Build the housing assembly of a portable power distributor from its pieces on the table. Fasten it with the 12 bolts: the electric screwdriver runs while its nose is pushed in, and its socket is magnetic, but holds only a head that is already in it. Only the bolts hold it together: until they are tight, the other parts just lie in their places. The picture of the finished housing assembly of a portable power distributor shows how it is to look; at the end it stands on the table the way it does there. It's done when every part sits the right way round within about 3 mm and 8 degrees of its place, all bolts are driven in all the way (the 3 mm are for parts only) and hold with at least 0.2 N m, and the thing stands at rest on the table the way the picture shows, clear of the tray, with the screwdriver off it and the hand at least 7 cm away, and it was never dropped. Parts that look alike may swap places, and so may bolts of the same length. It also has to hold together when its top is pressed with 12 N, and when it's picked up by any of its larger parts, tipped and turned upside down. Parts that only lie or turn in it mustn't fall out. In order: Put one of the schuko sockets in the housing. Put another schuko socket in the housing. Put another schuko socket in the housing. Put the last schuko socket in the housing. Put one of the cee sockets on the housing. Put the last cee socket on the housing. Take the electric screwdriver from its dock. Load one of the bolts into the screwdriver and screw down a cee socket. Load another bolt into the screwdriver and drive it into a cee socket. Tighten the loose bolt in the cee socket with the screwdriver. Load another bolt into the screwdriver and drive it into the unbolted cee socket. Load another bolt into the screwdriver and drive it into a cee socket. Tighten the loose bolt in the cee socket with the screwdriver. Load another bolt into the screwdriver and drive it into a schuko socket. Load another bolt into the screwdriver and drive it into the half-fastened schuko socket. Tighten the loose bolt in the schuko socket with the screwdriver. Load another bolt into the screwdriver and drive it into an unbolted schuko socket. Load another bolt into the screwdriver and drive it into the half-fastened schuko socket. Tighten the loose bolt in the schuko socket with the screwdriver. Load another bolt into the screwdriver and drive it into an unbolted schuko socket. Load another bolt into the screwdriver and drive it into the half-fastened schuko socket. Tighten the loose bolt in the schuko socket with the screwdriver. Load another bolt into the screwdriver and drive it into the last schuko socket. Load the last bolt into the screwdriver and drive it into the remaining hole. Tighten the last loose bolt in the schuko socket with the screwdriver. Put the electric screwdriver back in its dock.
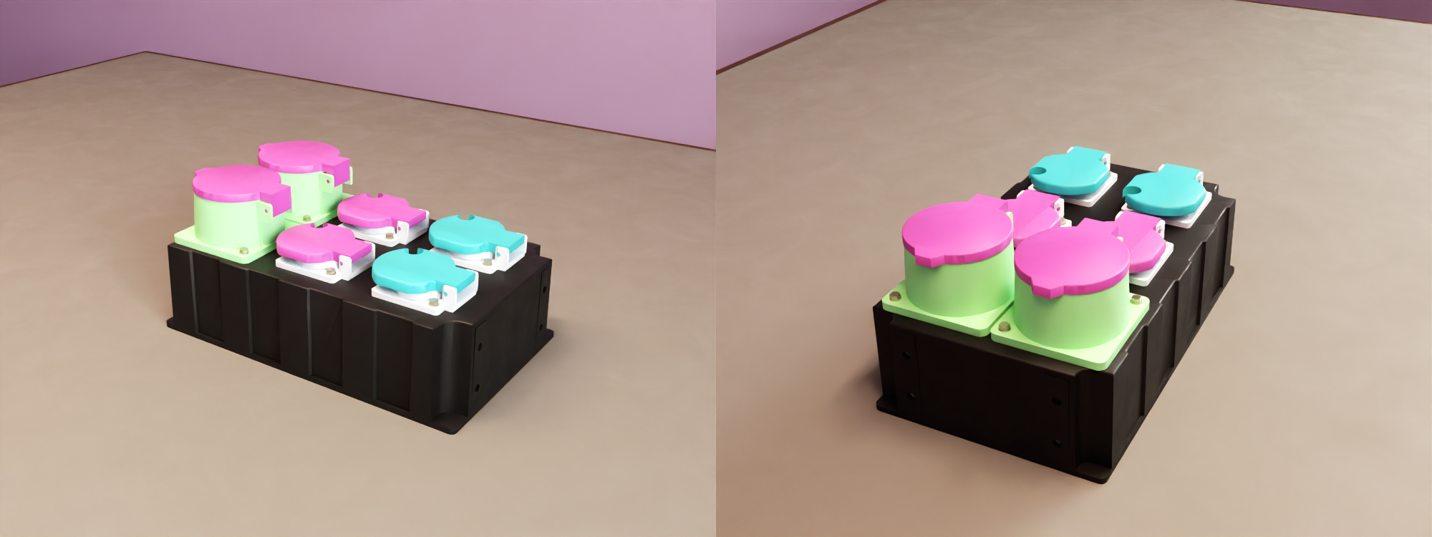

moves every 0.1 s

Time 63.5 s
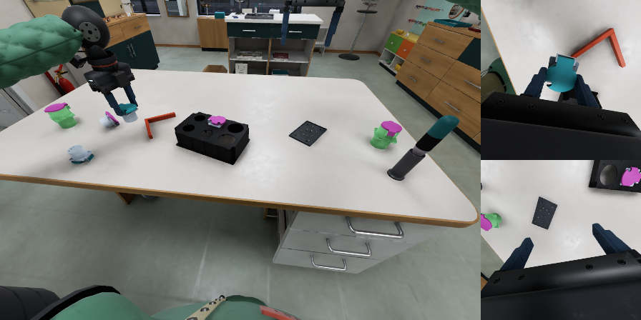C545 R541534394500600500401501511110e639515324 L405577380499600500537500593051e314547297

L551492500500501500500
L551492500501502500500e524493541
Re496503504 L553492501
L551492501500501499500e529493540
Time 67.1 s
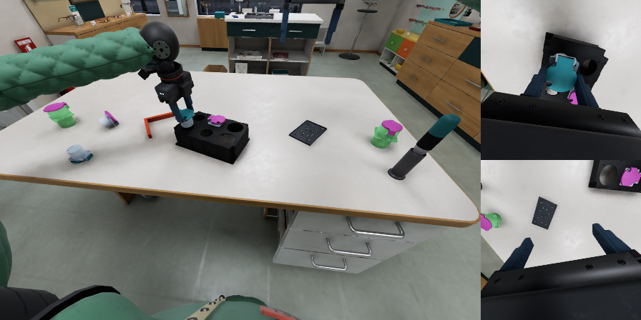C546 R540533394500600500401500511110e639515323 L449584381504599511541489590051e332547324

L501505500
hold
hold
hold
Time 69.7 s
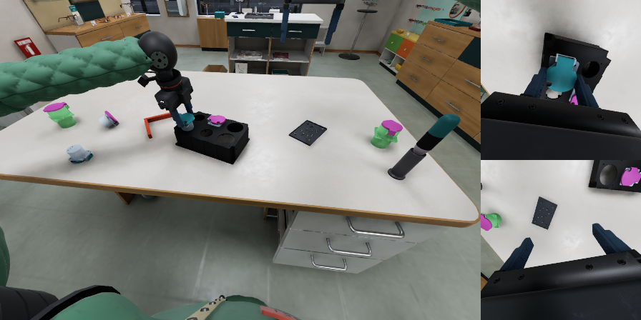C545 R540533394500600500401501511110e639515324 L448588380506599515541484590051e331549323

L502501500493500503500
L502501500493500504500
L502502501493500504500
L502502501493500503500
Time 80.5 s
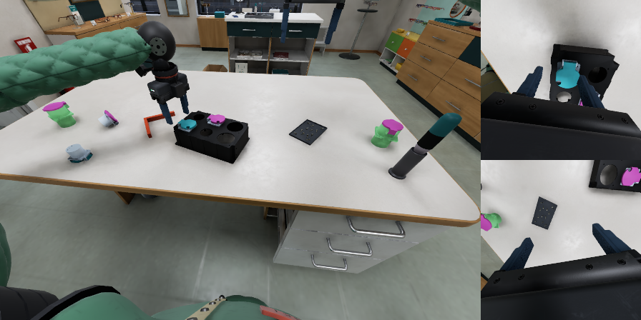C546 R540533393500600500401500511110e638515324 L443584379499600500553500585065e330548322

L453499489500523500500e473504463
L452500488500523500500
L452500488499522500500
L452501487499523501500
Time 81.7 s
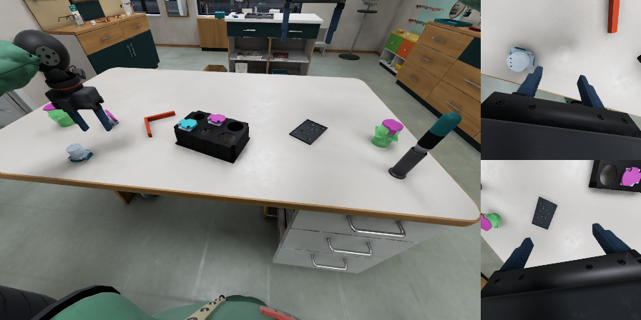C545 R541532394500600500401500511110e639515324 L378587365500600500600500496065e304552265

L453501488500523501500
L455503488500522501500
L464507490500520500500
L474512493500518500500
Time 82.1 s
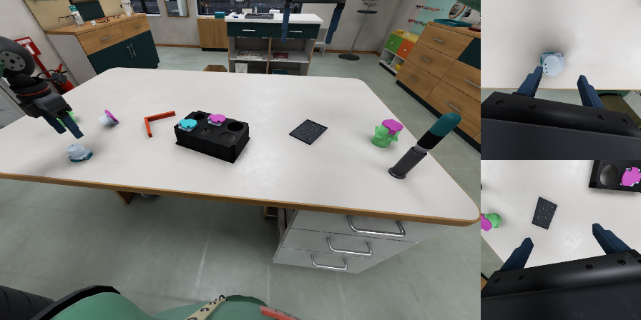C545 R541532394500600500401500511110e639515324 L359589361500600500593500464065e301551250

L484517495500515501500
L493518497500510501500
L499514498500505500500
L501508499e500504504
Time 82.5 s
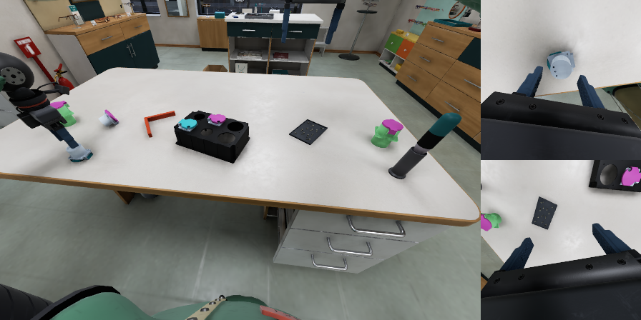C545 R541533394500600500401500511110e639515324 L355596360500600500587500450065e301551246

L501503499
hold
hold
hold
hold
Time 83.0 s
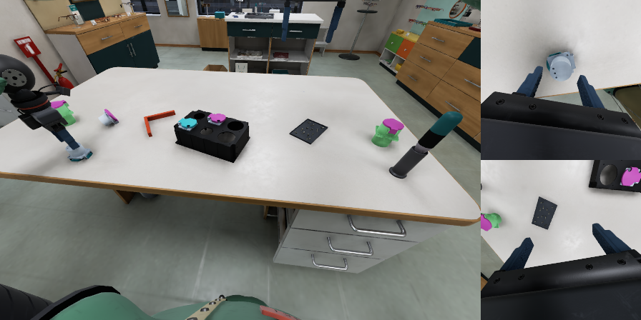C545 R541532394500600500401500511110e639515324 L355597360500600500586500450065e301551246

hold
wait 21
L501501499
L501508500500501500500
L501513501
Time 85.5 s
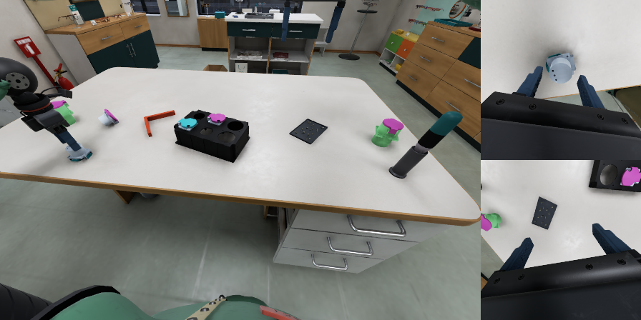C545 R541532394500600500401500511110e639515324 L355600360500600500586500449065e301551246

L501514500500501500500
L500511499
L500509499500501500500
L501506499
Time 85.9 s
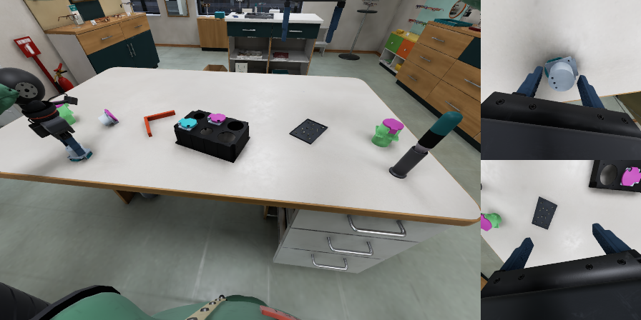C545 R541532394500600500401500511110e639515324 L355605361500600500585500448065e301551246

hold
hold
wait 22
L500498499500500501460
L500498499500500501460
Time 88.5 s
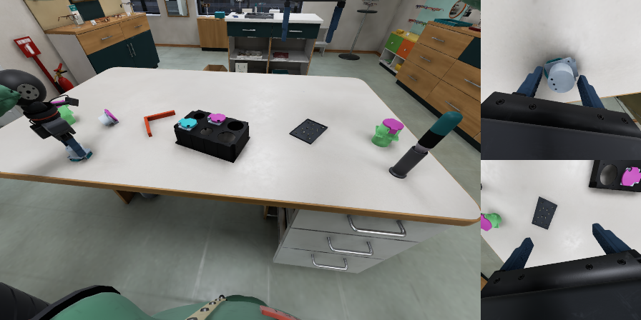C545 R541532394500600500401500511110e639515324 L355605360500600499585500448065e301551246

L501498499500500500460
L501498499500500500460
L501498499501500500460
L501498499501500500490
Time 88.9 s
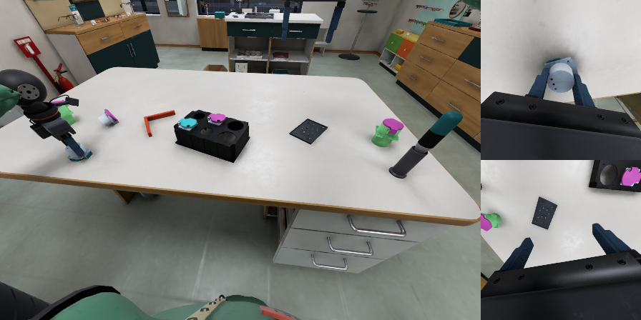C545 R541532394500600500401500511110e639515324 L355605360499600499585500448042e301551246

R501499498500500500462 L501498499500500500490
R497500492500503501500e498495499 L501488500500502499490
R492501484499507502500e501486494 L502476500501504497500
R490501477498513504500 L509467499503508494500
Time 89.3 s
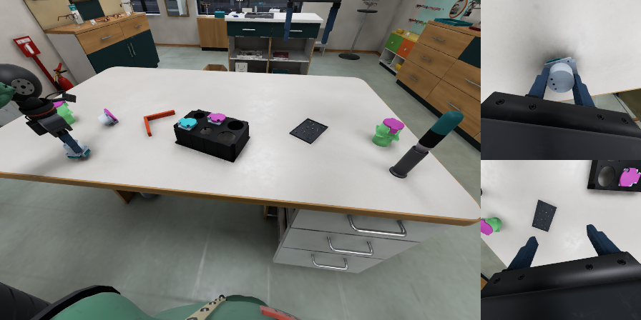C545 R539532391499600499401499516080e640511322 L355601360502600500584499445042e301551245

R490500475497520506500e506496494 L518464499504514491500
R491502477496525508500 L529468499506520488500
R491500479494528508500 L537471499509524486500
R491501480493528508500e507502494 L542475499511525486500e500504502
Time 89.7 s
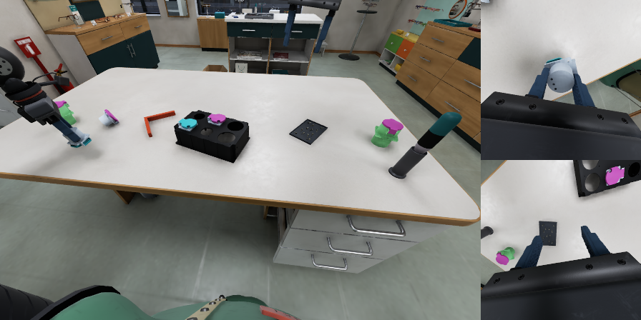C545 R535534382489599496413492549072e644511318 L366588361519598507565493424042e301551245

R490500479492528508500 L545475499512525485500
R491499478491529508500 L546475498514525485500
R491498479490528507500 L545476498515524486500
R491499479489528507500 L546476499517523487500
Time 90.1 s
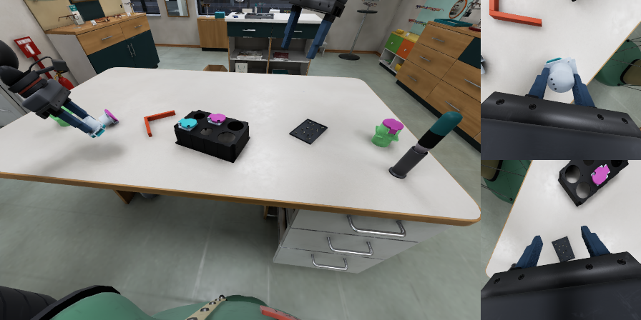C545 R530534373475596491442493581072e649511314 L385578361542590514532500405042e301552245

R491499479489527506500 L546476499518522487500
R491499479488528506500 L547475499520522487500
R491499479487527506500 L546475498521521488500
R491499479485526506500 L545475498522519489500
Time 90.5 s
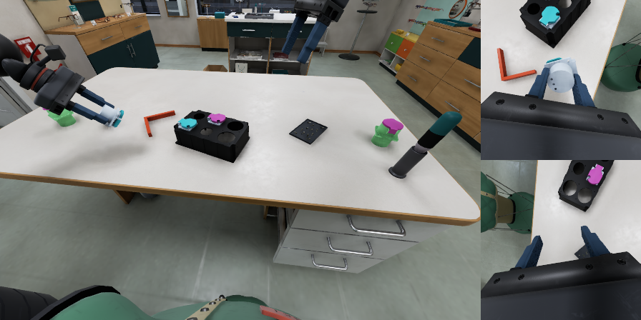C545 R526534365462592487480505598072e653512310 L404569360562576521503524403042e301552247

R490499480484526506500 L545474499524518489500
R488500482484526505500 L545473499525517489500
R486501485483525505500 L545473498526516489500
R483501487482524504500e500498499 L545474498526515489500
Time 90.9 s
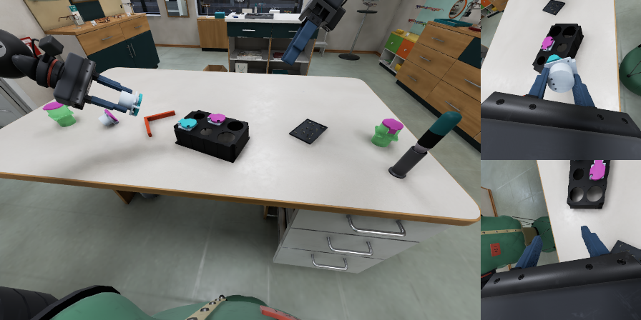C545 R520534358450585483516529594072e656512306 L423558360578556527486558419042e301552250

R482501489481524504500 L545475498527513490500
R480501489480524504500 L544474498528511490500
R481502489480522504500 L543473497529510490500
R481502489479522503500e497497502 L544473497530508491500
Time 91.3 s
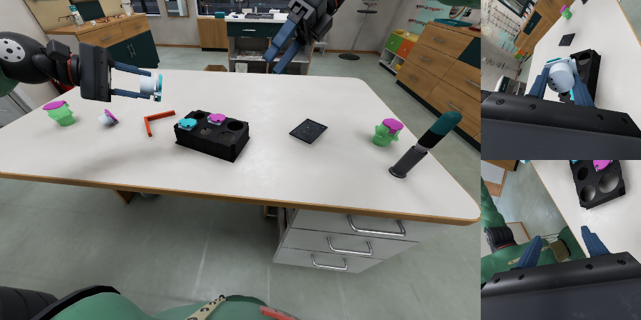C545 R512535353439576479544555571072e656511306 L441547360590533530484586452042e302552258

R481501490479521503500 L543475497529506491500
R480501489478521503500 L542478499528505491500
R481501489477520503500 L539482502527503492500e509498538
R482501490476519503500 L534487505521502494500
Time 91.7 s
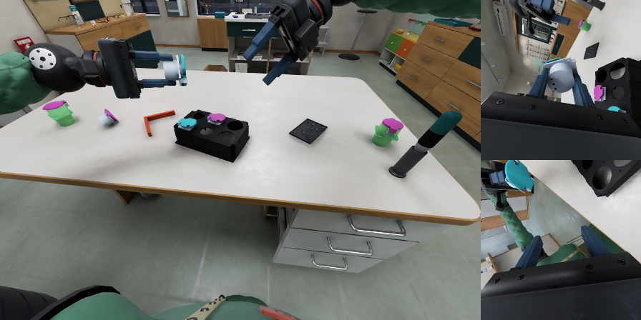C545 R503537349429566476558575533072e655509306 L458538360595509532493599492042e305552271

R482500490476518502500 L528492505515501496500
R483501493475517502500 L520496503509500497500
R484499496474516502500 L513496501505500498500
R487500502474515502500e493503507 L507497500
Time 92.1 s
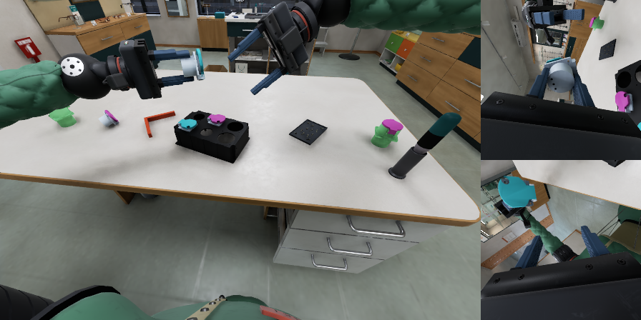C545 R495538346421554472559580488072e653509308 L467537362595499531498600508042e307553281

R490499508474515501500
R492498513473514501500
R494498517472513501500
R495500519472512501500
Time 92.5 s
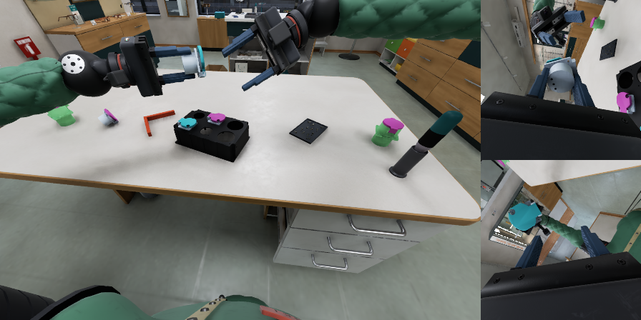C545 R491537352414542471551567446072e651509310 L467536362595499531498600508042e308553282

R495499519472511501500
R494499518472510501500
R494498517471509501500
R494498518471508501500
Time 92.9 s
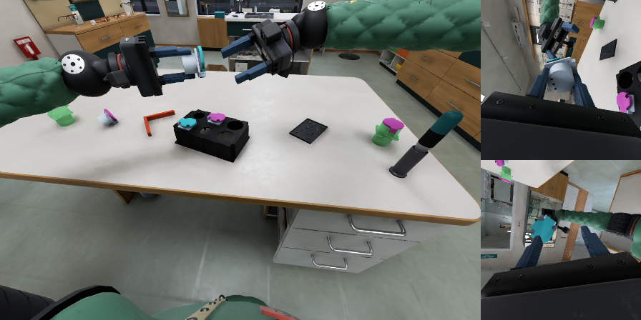C545 R488537360409528469540537416072e648513315 L467536362595499531498600508042e308553282

R495498518470507500500e489508515
R493498514470506500500
R491497510470505501500
R488497504471504501500
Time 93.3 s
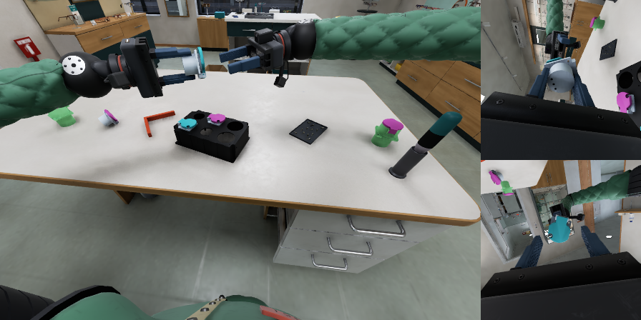C545 R485537367406513468531496405072e645516320 L467536362595499531498600508042e308553282

R485496499471503500500
R483497495475502500500e486505513
R484498493481501500500
R487498494489500500500
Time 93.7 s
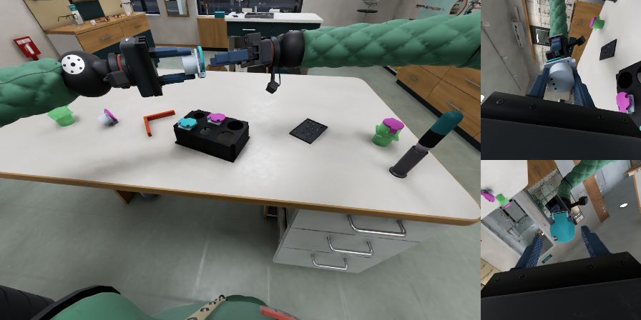C545 R478536366405502468528462412072e640517324 L467536362595499531498600508042e308553282

R491498496495500501500
R496498497498500501500
R500499498
hold
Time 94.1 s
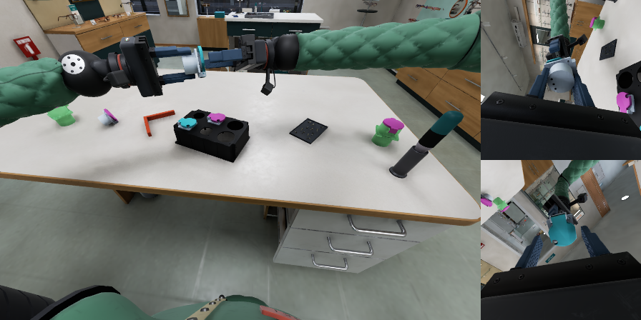C545 R475536365405500468529458414072e639518325 L468536362595499531498600508042e308553282

hold
hold
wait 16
R498497497
R495496495500501501500
